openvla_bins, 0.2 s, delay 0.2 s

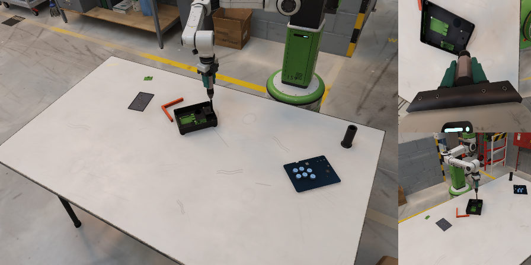R 49 -233 1454, 10 68 73, 66 -59 46, 33. Base. Camera 1897, -9 -68 -73

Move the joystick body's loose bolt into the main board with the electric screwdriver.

128 128 127 128 127 127 0 128 128 128
